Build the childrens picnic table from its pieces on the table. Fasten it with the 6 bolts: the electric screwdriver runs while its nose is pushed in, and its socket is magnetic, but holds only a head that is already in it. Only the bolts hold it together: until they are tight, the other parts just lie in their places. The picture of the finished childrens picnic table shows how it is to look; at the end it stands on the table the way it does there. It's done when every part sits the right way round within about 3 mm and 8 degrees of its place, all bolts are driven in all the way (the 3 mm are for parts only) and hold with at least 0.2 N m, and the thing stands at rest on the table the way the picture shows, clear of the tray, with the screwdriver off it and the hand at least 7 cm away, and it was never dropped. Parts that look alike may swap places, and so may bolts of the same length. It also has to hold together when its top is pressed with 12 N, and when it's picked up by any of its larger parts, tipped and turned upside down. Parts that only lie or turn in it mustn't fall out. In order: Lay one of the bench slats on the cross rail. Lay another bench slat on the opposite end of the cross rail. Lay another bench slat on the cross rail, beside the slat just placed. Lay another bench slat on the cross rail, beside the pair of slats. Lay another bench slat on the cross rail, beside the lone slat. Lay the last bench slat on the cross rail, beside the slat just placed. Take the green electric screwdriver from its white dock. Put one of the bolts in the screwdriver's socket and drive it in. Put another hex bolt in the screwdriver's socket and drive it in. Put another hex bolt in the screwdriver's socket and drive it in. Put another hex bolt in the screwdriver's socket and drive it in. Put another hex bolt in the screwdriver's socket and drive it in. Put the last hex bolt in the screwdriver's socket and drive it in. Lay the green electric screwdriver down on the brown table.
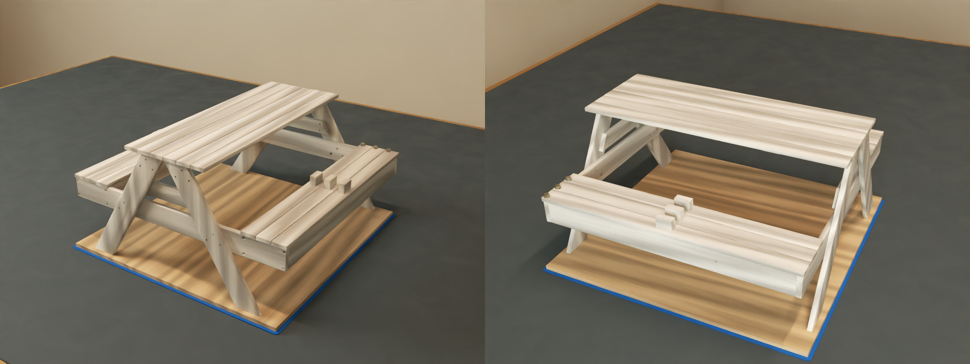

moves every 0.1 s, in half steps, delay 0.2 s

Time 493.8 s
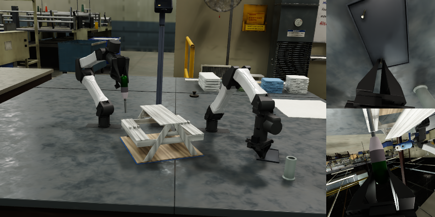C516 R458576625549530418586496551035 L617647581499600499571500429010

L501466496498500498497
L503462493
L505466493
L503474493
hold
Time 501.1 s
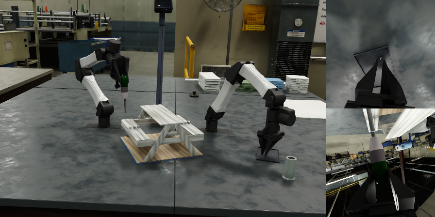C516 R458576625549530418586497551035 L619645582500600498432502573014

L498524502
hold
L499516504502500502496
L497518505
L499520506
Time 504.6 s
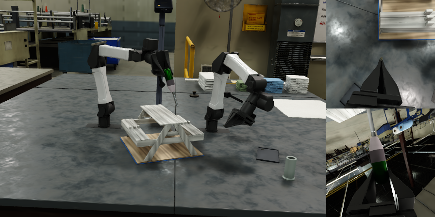C516 R515562607548505412586477545035 L571615598442578478485517597002

R578440521489496457500 L437456529482522520500
R566440521492494461500 L446462527483518518500
R551440520493492465500 L456470525489514515500
R540442518491490467500 L468476521492510510500
R528438515492492469500 L479482517
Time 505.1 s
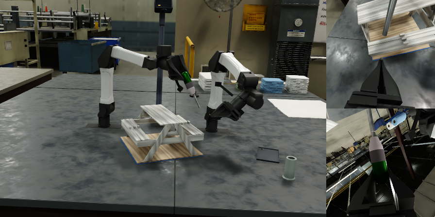C516 R533566611551499414581468549035 L558606604427565479499529596002

hold
L492494510499502504500
hold
hold
hold
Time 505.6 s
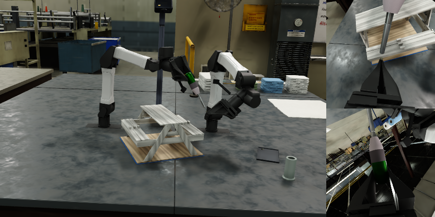C516 R536565612553497416579466551035 L556604605425563479500532595002

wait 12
R501434504 L495490505501500506500
R494426501492500473500 L496482503500498510500
R493424504 L494478501500496512500
L492478500500496512500
R495426505 L492480502500498512500
R496428503493498475500 L491482504502500510500
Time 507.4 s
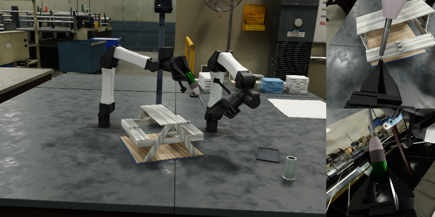C516 R536565612553497415579466551035 L555602605423559479497531595002

R496432503493498477500 L491484504502500510500
R499436504 L493484504502500508500
R499442504494498479500 L491482504500500510500
R501444506494498481500 L489478504500498512500
R498446502
hold
L489478504
R501448504
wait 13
R498438502494498479500 L494488501499500506500
R495428503493500475500 L500500500500500498500
R495424505492500473500 L504508497499500494500
R495424503 L507512496496500491500
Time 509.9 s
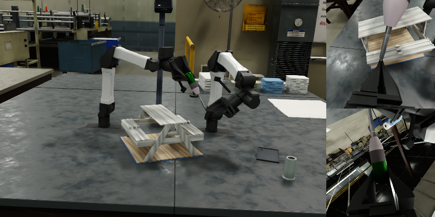C516 R536565612553497416579466551035 L554600606420557479496530595002

L507512496496500491500
L507512496496502491500
L505510497
L505508497498500492500
hold
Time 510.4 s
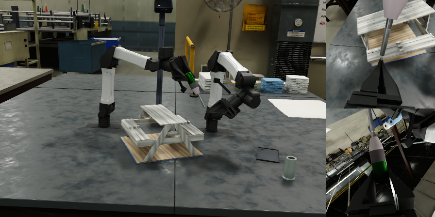C516 R536565612553497415579466551035 L556603605424561478498532595002

hold
L504502497497500496500
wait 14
L502502500498500498500
L500494500501498504500
L496486501502498508500
L495482503502498512500
L494482501502498512500
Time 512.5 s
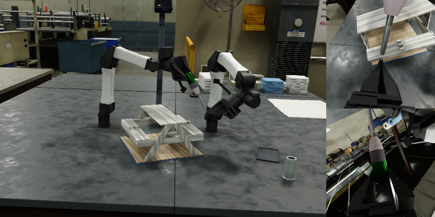C516 R536565612553497415579466551035 L556603605424561478498531595002

R495426503493500475500 L492484502502498510500
R496430503 L490486502502500510500
R496434503493500477500 L492486502
R498438502494500479500 L493486504502500508500
R501442504 L493484504502498510500
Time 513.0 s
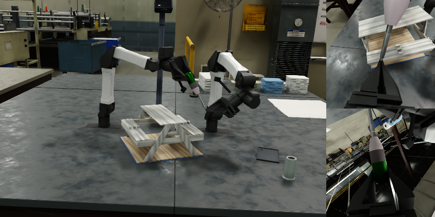C516 R536565612553497415579467551035 L554600606420556479495529595002

R500446502496498480500 L491482504
L491482504502500510500
hold
hold
R501448504
hold
hold
hold
hold
hold
hold
hold
hold
hold
hold
hold
hold
hold
R503448505 L492486502500500508500
R506448507496496480500 L492488502499502504500
L492488502497502505500
L490488502
L490490500
hold
L490490502
hold
L490490502499502504500
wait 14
L490488502
R504446507
L490490502
hold
L488490502
L488490502497504505500
L488490502
